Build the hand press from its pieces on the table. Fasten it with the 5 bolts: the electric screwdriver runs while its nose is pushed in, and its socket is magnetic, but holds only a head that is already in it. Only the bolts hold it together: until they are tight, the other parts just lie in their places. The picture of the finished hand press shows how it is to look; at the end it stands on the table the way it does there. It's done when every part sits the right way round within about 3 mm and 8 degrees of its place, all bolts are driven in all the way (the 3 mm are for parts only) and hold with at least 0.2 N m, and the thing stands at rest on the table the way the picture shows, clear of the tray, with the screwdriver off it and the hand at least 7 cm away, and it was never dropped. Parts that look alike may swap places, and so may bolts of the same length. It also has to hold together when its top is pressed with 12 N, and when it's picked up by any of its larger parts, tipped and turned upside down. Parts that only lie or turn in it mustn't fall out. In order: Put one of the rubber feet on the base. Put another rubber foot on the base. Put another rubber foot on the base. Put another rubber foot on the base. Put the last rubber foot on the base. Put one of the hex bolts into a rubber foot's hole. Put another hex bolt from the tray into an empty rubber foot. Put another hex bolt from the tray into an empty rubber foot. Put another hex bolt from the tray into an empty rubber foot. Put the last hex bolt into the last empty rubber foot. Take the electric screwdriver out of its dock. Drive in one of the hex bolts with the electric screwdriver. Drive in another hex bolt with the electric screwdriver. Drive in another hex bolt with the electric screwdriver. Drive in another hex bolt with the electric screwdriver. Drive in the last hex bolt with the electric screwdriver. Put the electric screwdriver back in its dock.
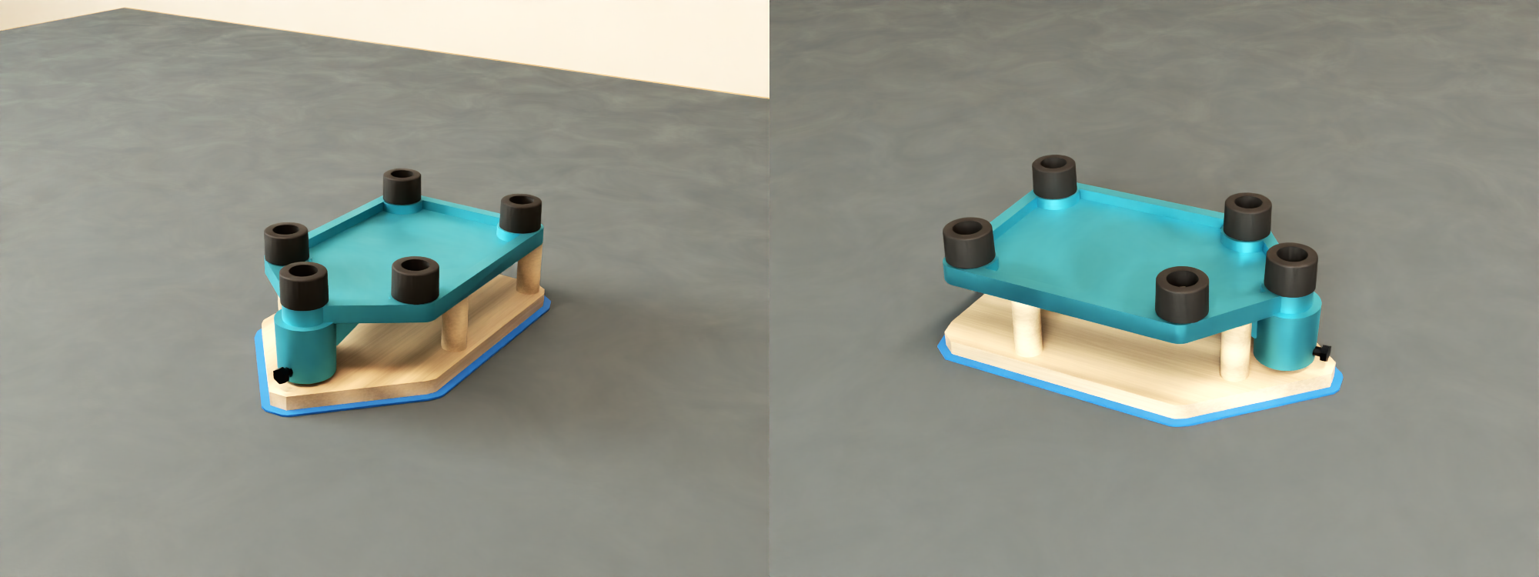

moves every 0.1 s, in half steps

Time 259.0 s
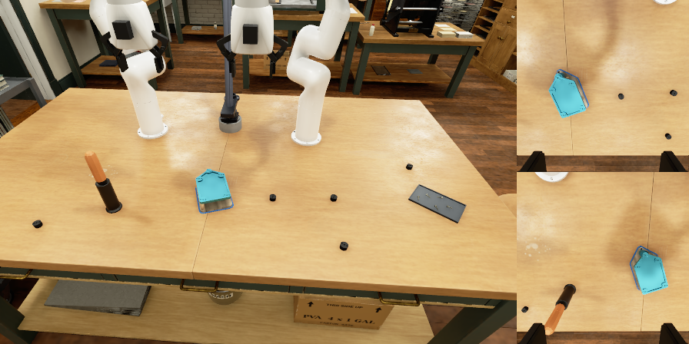C540 R424573440500600500600500493089e364532525 L498573431500600500600500493089e565528510

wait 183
L500502500500500500475
L503508496500498500500
L505516493498494500500
L512532486496488499500
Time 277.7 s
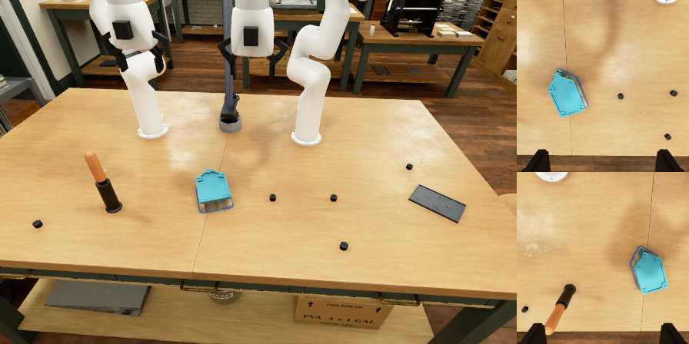C540 R424573440500600500600500493089e364532525 L498574430500600499600500495080e566528511

L517548482496482499500
L524568475494474501500
L527578470492470501500
L531590466490468499500
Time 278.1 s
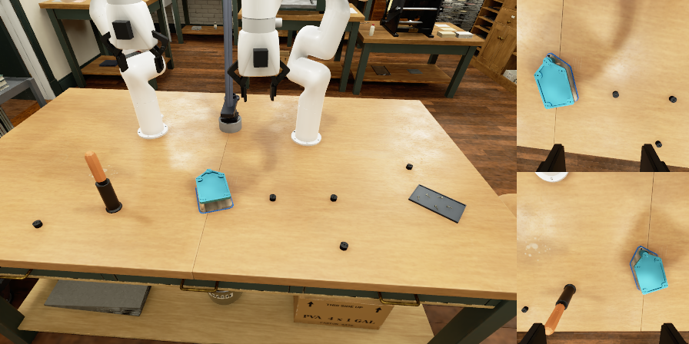C540 R424573440500600500600500493089e364532525 L502587425501600496599500511064e567529513

L531594466490468499500
L531592466490468499500
L533594466490468499500
L529594470490470499500
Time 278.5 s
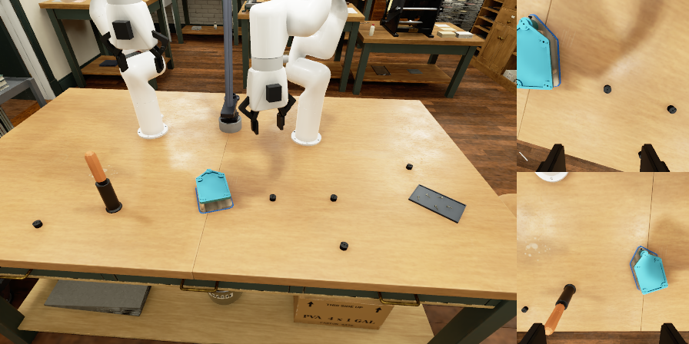C540 R424573440500600500600500493089e364532525 L509607418504599490594499534064e565528512

L531592468492470497500
L531594468492468497500
L531594468490468497500
L530594472490470497500
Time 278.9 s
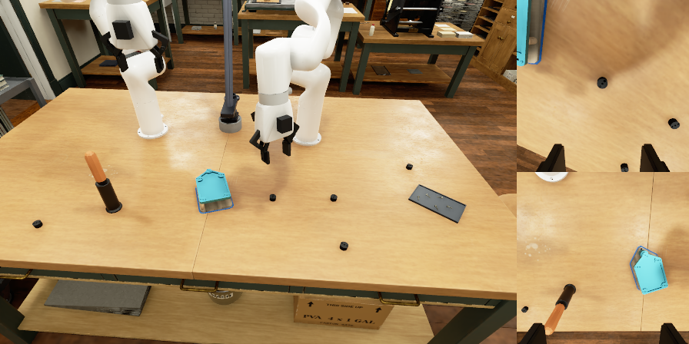C540 R424573440500600500600500493089e364532525 L514623412508599487585499552064e558527506

L528594474492472497500
L526594474493474495500
L524594475495476495500
L522590477494478497500
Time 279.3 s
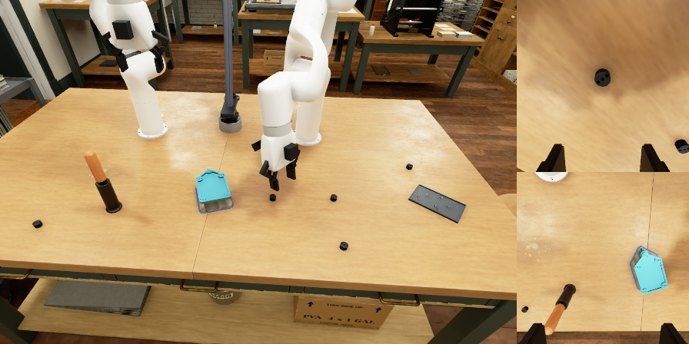C540 R424573440500600500600500493089e364532525 L520645406515598486572499569064e549528494

L519582481494482497500
L512566486496488497500
L507554491498492498500
L505530491
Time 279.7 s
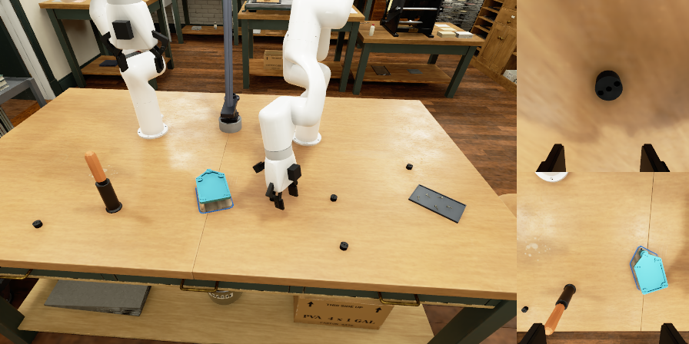C540 R424573440500600500600500493089e364532525 L524659403519597485564499577064e542531483

L503520496498498500500
L500508498
hold
hold
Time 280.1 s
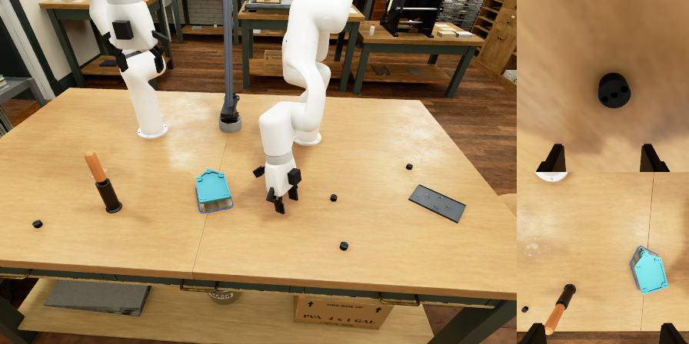C540 R424573440500600500600500493089e364532525 L524662403519597485564500577064e540532481

L500500500
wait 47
L498498502502500502472
L493496507505500507500
L488494512512500514500
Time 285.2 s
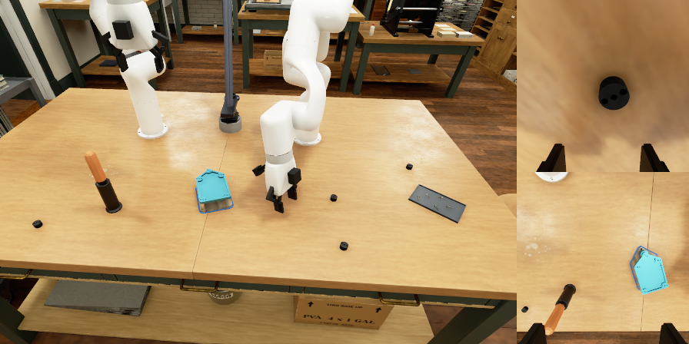C540 R424573440500600500600500493089e364532525 L523662403517598486564500577063e541532481

L483494520521500525500
L478492523531500537500
L476492527541500549500
L474496528548500558500
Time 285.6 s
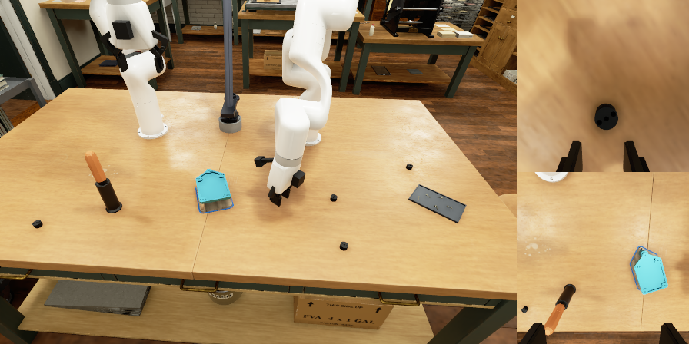C540 R424573440500600500600500493089e364532525 L519660409488599511564499577036e544532481

L474502526550500562500
L474504523544500557500
L479506517536500546500
L486508514526500532500e504528448
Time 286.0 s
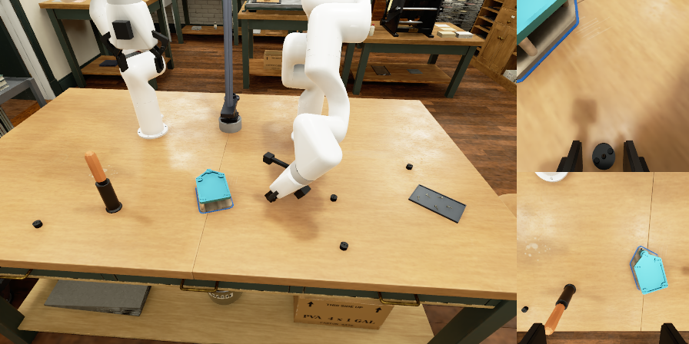C540 R424573440500600500600500493089e364532525 L514661413455582537564500577036e547537469

L493508509515500518500
L495506505509500509464
hold
hold
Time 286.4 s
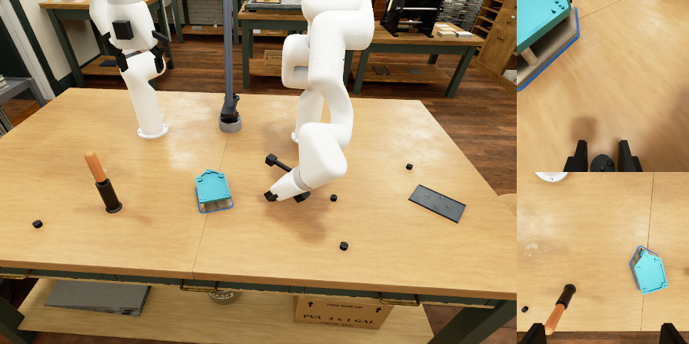C540 R424573440500600500600500493089e364532525 L513662414451577541564500577022e547539464

hold
hold
hold
L500500500
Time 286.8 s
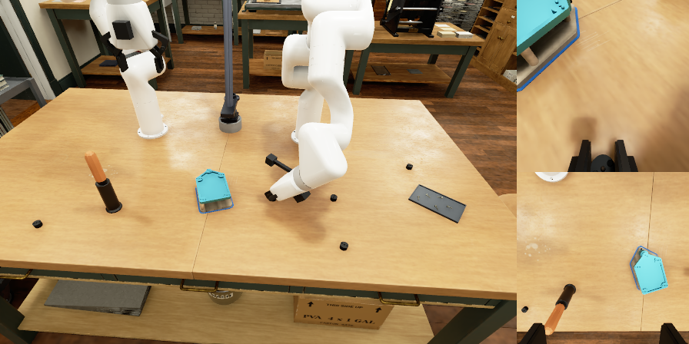C540 R424573440500600500600500493089e364532525 L513662414451577541564500577020e547539464

hold
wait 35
R500500498500502500460 L500498500
R503498496500510500460 L500490500502498500500
R505498491500524500460 L498476498504492499500
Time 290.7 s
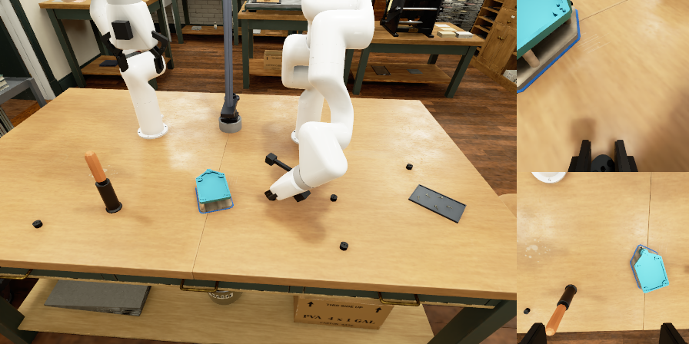C540 R424573440500600500599500488086e364532525 L513661414450576541563499578020e547539465

R511496483500540500500 L497458493512484498500
R514496476500554500460 L494442489521474495500
R518492470500568500466 L492428485533460493500
R519492466500578500500 L487420480544448490500
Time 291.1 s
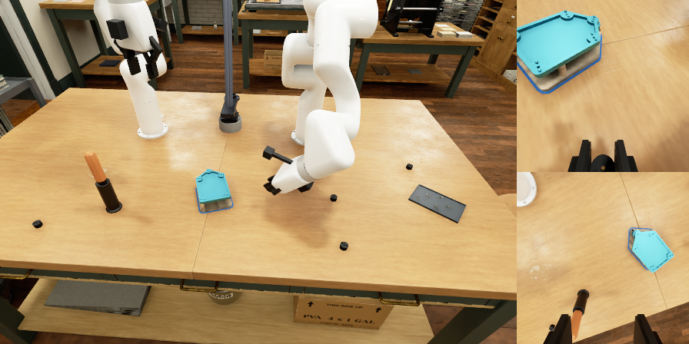C540 R427572434500600500585500448049e371529523 L512648412444572542543482588020e548537468

R521492467500582500500 L483422477552442489500
R521492465500582500500 L479428477558440490500
R523492465500582500500 L481434475562440491500
R522494463500580500500 L483440475564442491500
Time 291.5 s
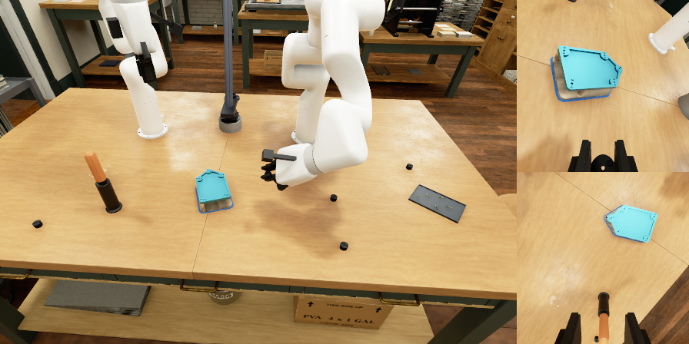C540 R432570427500600500541500409039e380528518 L508633407431559542502444583020e550536469

R524490461500580498500 L479444475566444489500
R524492461501580496500 L479448475566448491500
R526492461501582494500 L480446473570448492500
R526492461503580494500 L481448475570452492500
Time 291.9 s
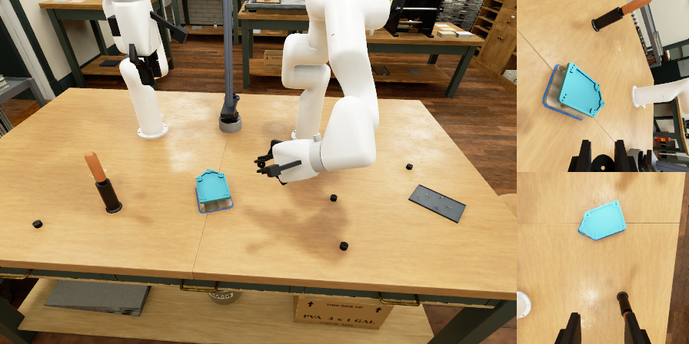C540 R437569419503600501485501401039e387527512 L504622401419545539472414542020e551537467

R526490457503582492500 L480448473574454495500
R529492456504580488500 L479452475575458497500
R531492454502580486500 L480452473577460497500
R531494452502580484500 L479452475579462497500
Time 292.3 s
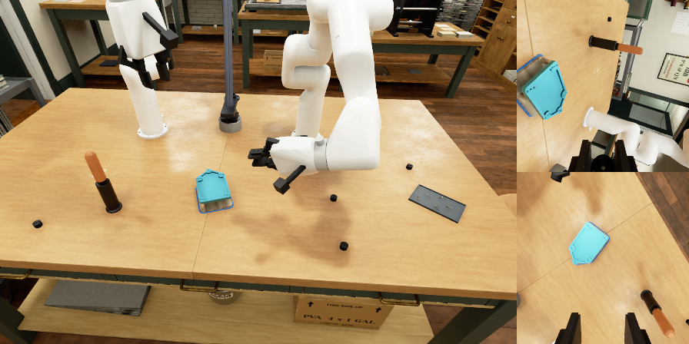C540 R443567410511599500433507426039e393528505 L499612396410528533465408482020e551538465

R536492451503580480500 L477452474581466500500
R536490447502576476500 L480454473579468501500
R543492442500574472500 L478452472580472504500
R548494434499572467500 L476448472582476506500
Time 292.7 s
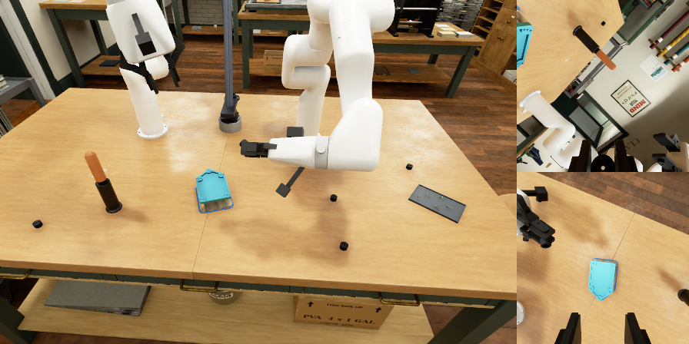C540 R450565400524597493408520465039e396529501 L495603391404513525473430434020e552539465

R553496429500566462500 L474448472584480508500
R561498428500558456500 L472448472583482510500
R566506433501548454500 L470448473581486512500e489498504
R563512441502538458500 L470448473575490513500
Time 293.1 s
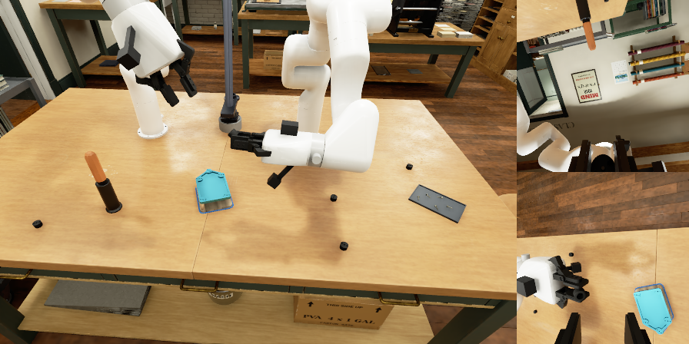C540 R464565384547585478414550509039e399530497 L489591385401493514488485402020e551538465

R555518454501526466500 L469450477565494512500
R545518468500518474500 L474458482549496509500
R531514482498510484500 L479468489531498507500
R519512493499504492500 L489482494516498504500
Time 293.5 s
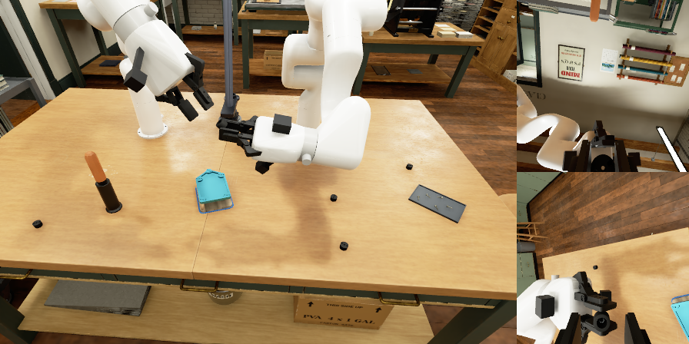C540 R472569378557578473424562519039e401532494 L484583381402484508490516402020e550538466

L494492497
R502504500
hold
hold
hold
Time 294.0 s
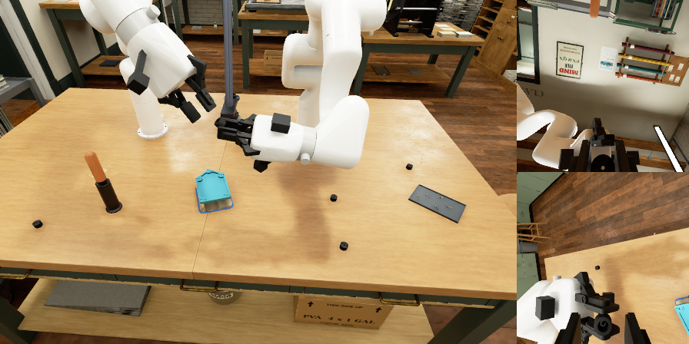C540 R473569378558577473425563519039e401532494 L483582381402483507490517402020e550537467

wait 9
R500500500500500500496
R504504501
R508508501
R516518504
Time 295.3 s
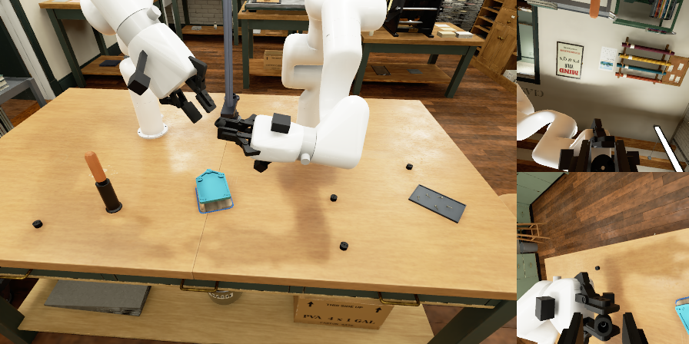C540 R473569378558577473425563519035e401532494 L483582381402483507490516402020e550537467

R519524507
R521528507
R519524505
R514516502
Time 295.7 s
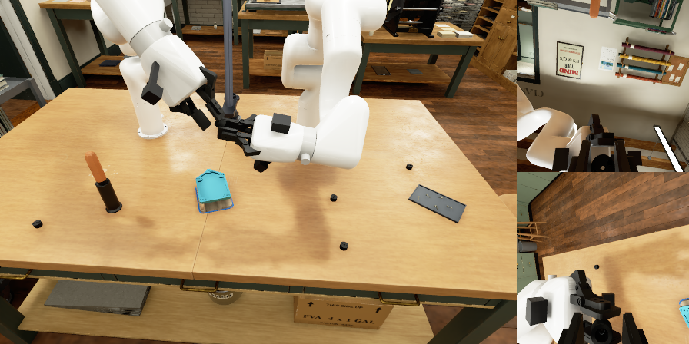C540 R477575379558577473425563519035e402532494 L483582381402483507490516402020e550537467

R508510501
R504504499
R502502498
hold
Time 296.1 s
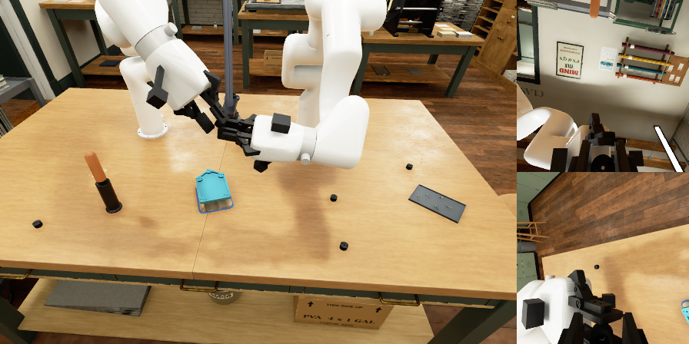C540 R479576379558577473425563519035e403532494 L483582381402483507490517402020e550537467

R498500500500500500466
hold
hold
hold
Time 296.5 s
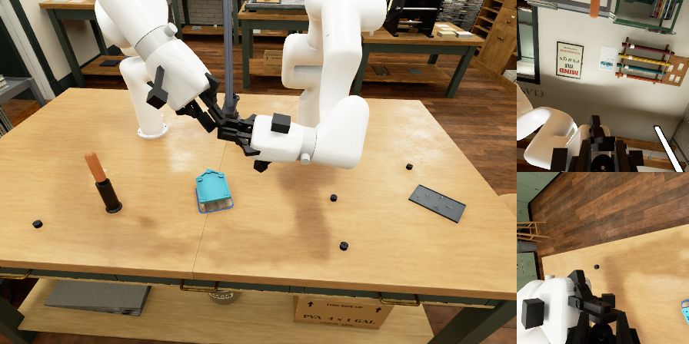C540 R479576379558577473425563519021e403532494 L483582381402483507490517402020e550537467

L502500500
R500500500
hold
hold
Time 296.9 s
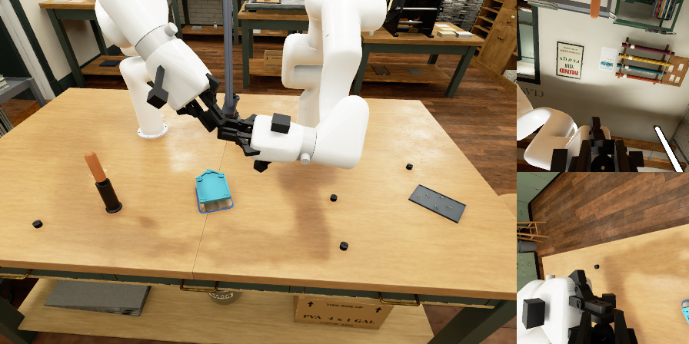C540 R479576379558577473425563519020e403532494 L483582381402483507490517402020e550537467

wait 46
L500500500500500500520
hold
hold
hold
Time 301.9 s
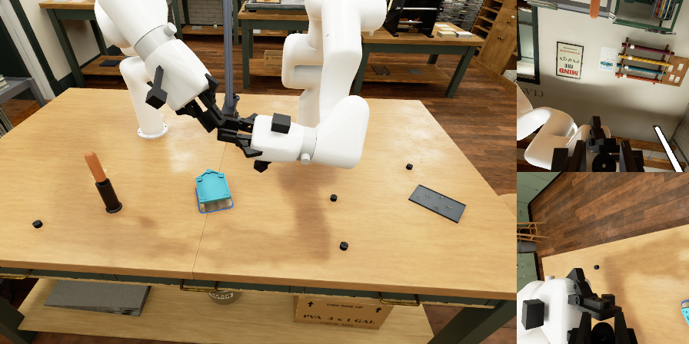C540 R478576379558577473425563519020e403532494 L484582381402483507490517402029e550537467

hold
hold
hold
hold
L504502501500500500524
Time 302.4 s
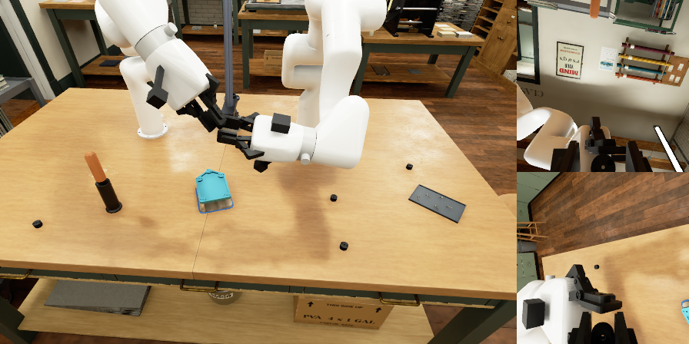C540 R479576379558577473425563519020e403532494 L483582381402483507490517402040e550537467

L510510501496500497500
R496500501498502500500 L522522499490498488500
R491500505495506503500 L535536499481498479500
R484508510492514511500 L547542497468498467500
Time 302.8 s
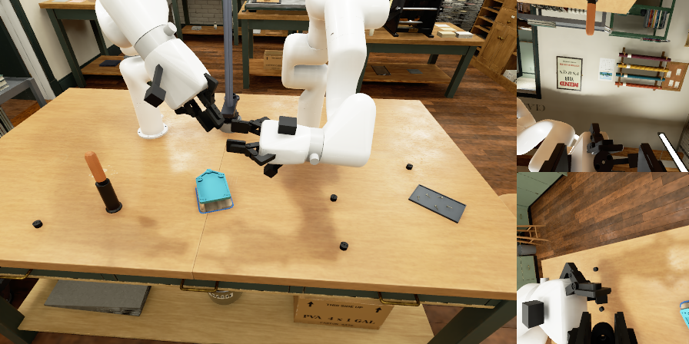C540 R477576380556577470424562520020e402532495 L489588381400494507492508401064e550537467

R479524519489526519500 L559554497456502455500
R475546531488536529500 L563552495445506445500
R476560539489542537500 L561556495444512441500
R481574548494546542500 L559550495442518441500
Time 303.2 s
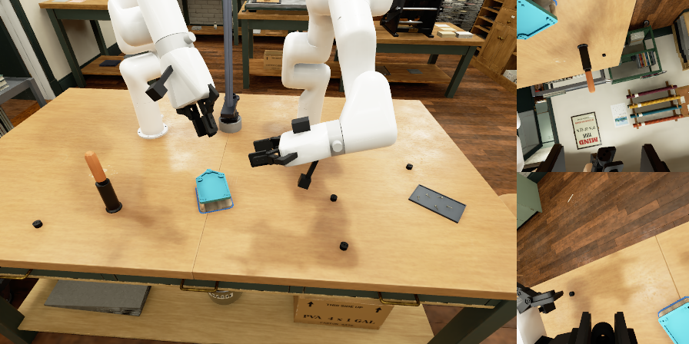C540 R472586386529584453420548536020e398529502 L501599380406534507483474405064e551535472

R483588550500548542500 L562550493442524439500
R485594548506546539500 L564548491444530439500
R487598547513542534500 L558544492448536440500
R489598545518540529500e561518481 L560546491452542440500
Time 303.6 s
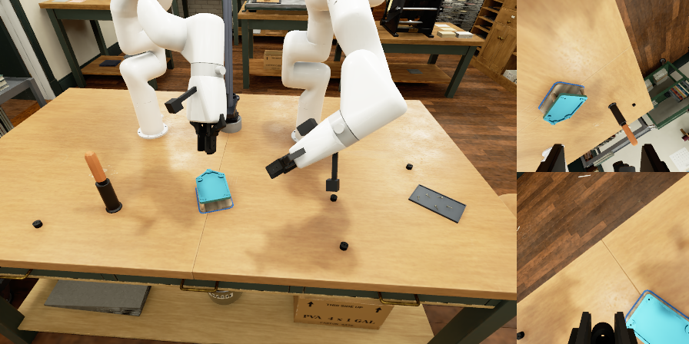C540 R469605396492589455426525562020e403530502 L515609379430571505448454428064e551533476

R494596544521538523500 L562542491456546443500
R498600544522534517500 L564546493460552442500
R498598538521530511500 L562546493466556442500
R499596534519526507500 L560546491470560443500
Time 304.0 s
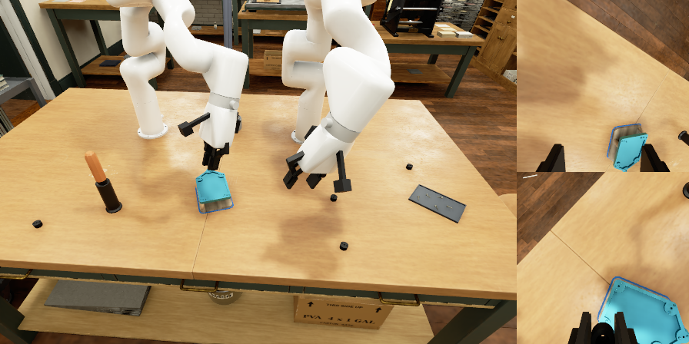C540 R469626404474593473441507580020e415535497 L528618377465594502412467467064e549532478

R498588526516520502500 L564548491478564444500
R499574518512514500500 L566550493484568447500
R500560512508510499500 L566552493491572450500
R501540506 L568554492499572453500
